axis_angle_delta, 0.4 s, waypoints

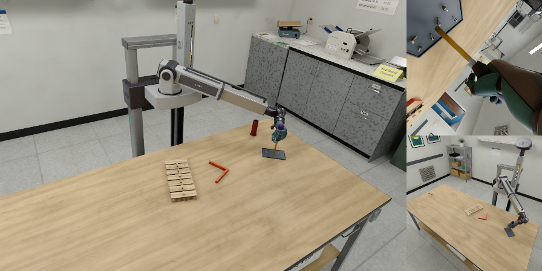R 665 390 909, 17 -98 -10, 95 19 -23, 0, tips 36 65 101, 19 32 73, 5 29 74, -8 26 68, -20 28 67. Base. Camera 1591 -749 1815, -69 47 -55, 53 85 6

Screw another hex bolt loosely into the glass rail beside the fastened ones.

position: 0.3 0.2 -0.7; rotation: 0.99 0.16 0.00 0.3; thumb: -0.2 0.3 -0.1; index: 0.0 -0.1 -0.5; middle: 0.0 0.0 0.0; ring: 0.0 0.0 -0.6; little: 0.2 0.1 -1.4
base: 0.0 0.1 0.0
